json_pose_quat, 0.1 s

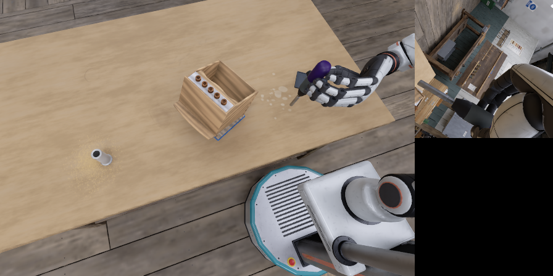R 436 166 346, 50 87 -3, -87 50 0, 30, tips 22 43 175, 30 94 178, 6 95 177, -18 96 173, -40 94 155. Base. Camera 197 578 838, 32 -14 -94, -32 -95 3
{"arm": {"position": [0.436, 0.166, 0.346], "rotation": [0.602, -0.360, 0.622, 0.349], "gripper": 0.030, "thumb": [0.022, 0.043, 0.175], "index": [0.030, 0.094, 0.178], "middle": [0.006, 0.095, 0.177], "ring": [-0.018, 0.096, 0.173], "little": [-0.040, 0.094, 0.155]}, "base": [0.000, 0.000, 0.000]}

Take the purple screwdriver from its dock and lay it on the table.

{"arm": {"rotation": [0.602, -0.360, 0.622, 0.348], "gripper": 0.015, "thumb": [0.020, 0.065, 0.168], "index": [0.029, 0.079, 0.174], "middle": [0.006, 0.089, 0.176], "ring": [-0.017, 0.093, 0.173], "little": [-0.039, 0.095, 0.155]}, "base": [0.000, -0.043, 0.002]}
